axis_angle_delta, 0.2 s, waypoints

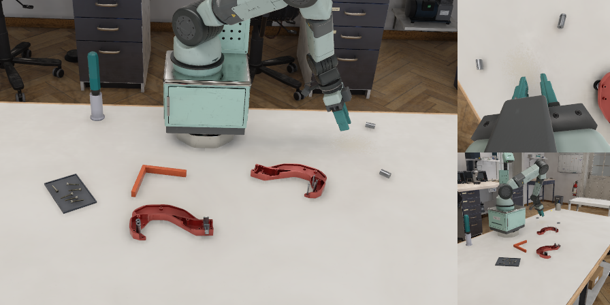R 78 434 94, 15 42 -90, 94 -33 0, 28. Camera 1730 -38 1091, -83 6 -56, 4 100 5

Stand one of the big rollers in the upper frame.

position: -7.3 6.2 -0.2; rotation: 0.90 -0.34 -0.28 10.0; gripper: 3.2
